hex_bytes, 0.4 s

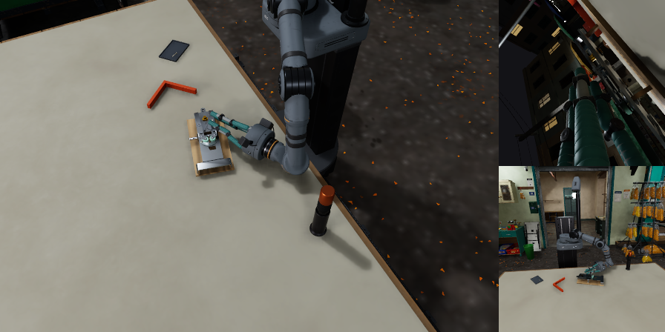R -125 950 879, -83 -3 56, -2 100 2, 20. Base. Camera 1025, -1 81 59, 100 2 0

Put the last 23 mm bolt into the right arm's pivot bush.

8087566E4800800800CEA800800800
